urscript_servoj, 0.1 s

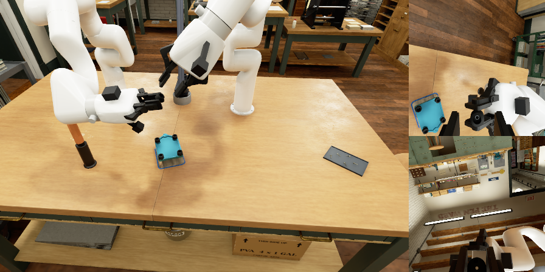R joints -3 23 18 109 101 82 56, 573 19 1103, 1 98 18, -99 -2 17, 20. L joints -9 1 24 99 36 60 14, 585 82 1168, 23 -60 -77, 13 -77 63, 38. Camera 1093 190 1427, -76 -4 -64, -7 100 1
servoj([-0.0529, 0.4022, 0.3084, 1.9047, 1.7691, 1.4388, 0.9756]) # right
rq_move(197) # right
servoj([-0.1508, 0.0201, 0.4162, 1.7229, 0.6298, 1.0421, 0.2499]) # left
rq_move(145) # left

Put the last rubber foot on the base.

servoj([-0.0525, 0.4030, 0.3080, 1.9036, 1.7678, 1.4388, 0.9752]) # right
rq_move(255) # right
servoj([-0.1497, 0.0191, 0.4171, 1.7260, 0.6290, 1.0368, 0.2542]) # left
